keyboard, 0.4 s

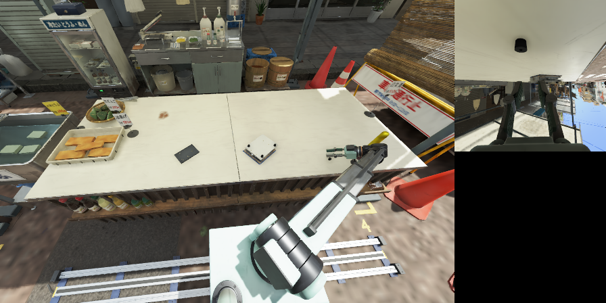R 657 781 589, -77 54 34, -39 2 -92, 30. Base. Head -5 52. Camera 852, 0 79 61, 100 0 0

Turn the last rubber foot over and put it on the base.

> d24 f23 s4 i1 e1 j3
